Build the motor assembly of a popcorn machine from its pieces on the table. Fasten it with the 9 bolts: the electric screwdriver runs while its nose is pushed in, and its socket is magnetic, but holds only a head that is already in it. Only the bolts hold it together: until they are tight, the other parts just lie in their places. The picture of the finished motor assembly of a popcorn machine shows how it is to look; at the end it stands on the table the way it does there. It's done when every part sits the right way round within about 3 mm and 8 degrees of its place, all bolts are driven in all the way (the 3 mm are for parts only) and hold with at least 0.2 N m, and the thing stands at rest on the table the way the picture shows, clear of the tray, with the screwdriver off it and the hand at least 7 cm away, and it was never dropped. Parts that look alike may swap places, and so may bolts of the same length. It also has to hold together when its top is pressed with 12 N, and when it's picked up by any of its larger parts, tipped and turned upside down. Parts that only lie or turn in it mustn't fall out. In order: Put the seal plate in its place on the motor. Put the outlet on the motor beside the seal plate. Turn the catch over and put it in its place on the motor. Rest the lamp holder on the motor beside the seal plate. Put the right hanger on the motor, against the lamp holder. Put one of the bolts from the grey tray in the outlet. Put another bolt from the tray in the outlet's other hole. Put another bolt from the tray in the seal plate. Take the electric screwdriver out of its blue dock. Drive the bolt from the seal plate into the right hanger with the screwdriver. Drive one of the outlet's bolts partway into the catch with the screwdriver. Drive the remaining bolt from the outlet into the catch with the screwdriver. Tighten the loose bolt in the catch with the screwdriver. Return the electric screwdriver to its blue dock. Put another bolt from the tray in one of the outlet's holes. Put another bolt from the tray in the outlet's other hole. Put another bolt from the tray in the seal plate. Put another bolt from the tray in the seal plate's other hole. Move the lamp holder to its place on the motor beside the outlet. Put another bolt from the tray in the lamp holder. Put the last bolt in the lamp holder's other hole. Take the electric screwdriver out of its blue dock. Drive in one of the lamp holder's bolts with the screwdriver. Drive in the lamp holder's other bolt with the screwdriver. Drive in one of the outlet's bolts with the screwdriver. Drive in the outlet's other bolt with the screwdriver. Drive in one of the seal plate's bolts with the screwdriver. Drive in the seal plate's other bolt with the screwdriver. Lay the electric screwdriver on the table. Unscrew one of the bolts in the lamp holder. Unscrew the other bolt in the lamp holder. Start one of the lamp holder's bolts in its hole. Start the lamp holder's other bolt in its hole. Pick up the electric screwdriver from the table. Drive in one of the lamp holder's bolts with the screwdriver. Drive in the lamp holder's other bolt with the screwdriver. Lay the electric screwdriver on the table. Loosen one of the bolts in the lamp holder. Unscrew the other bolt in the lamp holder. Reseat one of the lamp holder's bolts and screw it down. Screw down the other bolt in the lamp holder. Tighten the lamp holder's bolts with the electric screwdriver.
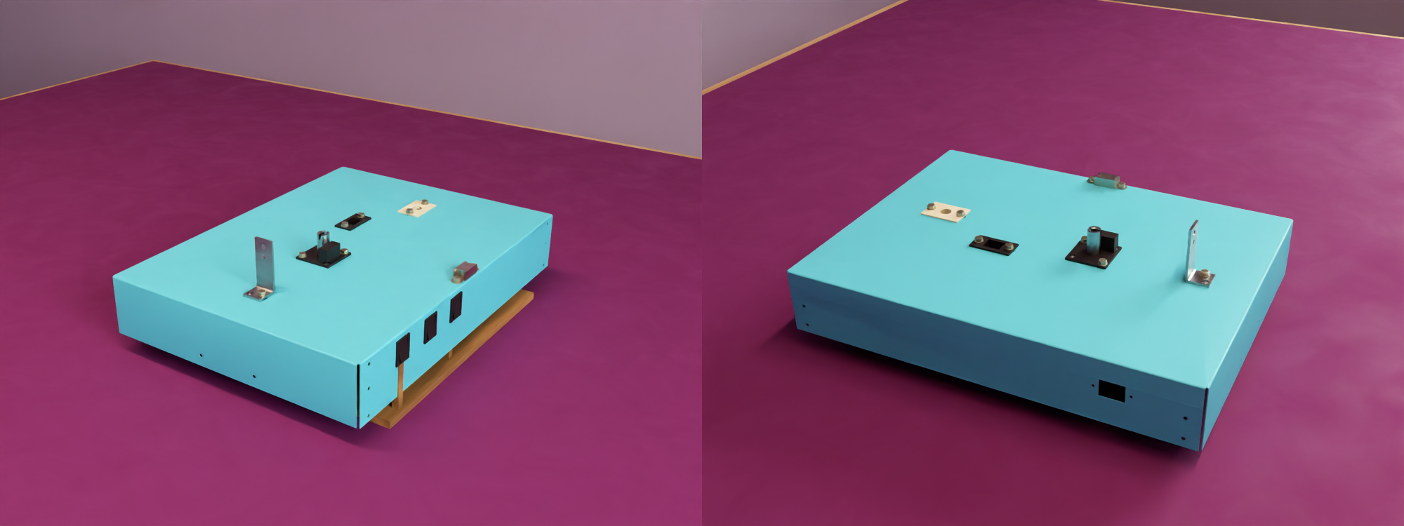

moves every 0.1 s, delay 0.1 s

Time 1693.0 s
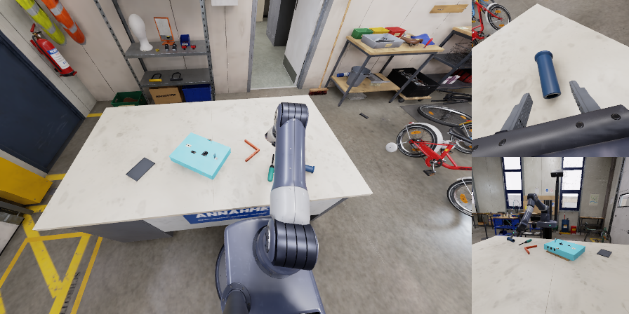C554 R593693383569567473464500407066e546585351 E494554

R508513500
R507514499
R504511499
R501505499
R500501499
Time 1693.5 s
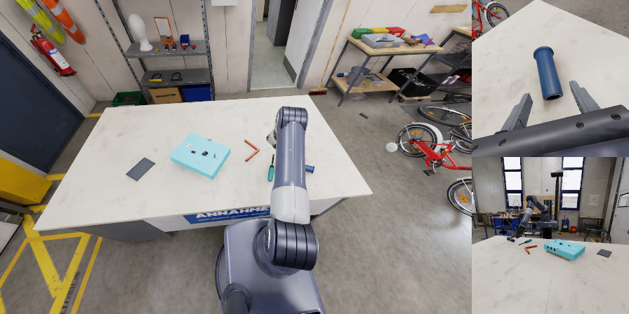C554 R596700384569567473464500407066e548590352 E494554

hold
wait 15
R501500499
R502501499
R503503498
R504503498
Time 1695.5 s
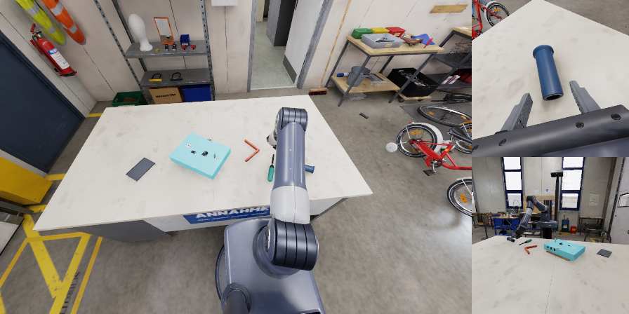C554 R596701383569567473464500407066e549591352 E494554

R504503498
R503503498499500501500
R503504497
R504504497
R504503498
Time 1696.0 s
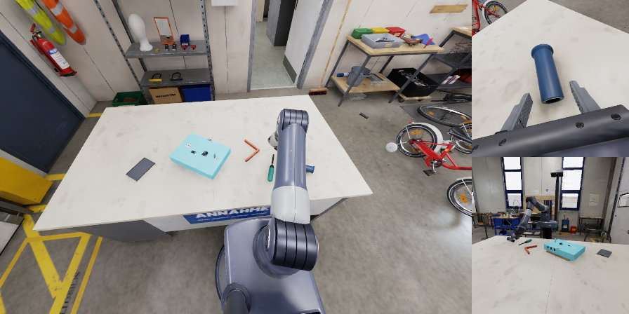C554 R598703383569567473464499407066e550592352 E494554

R504503498
R504504498
R504504498
R504503498
R504503498
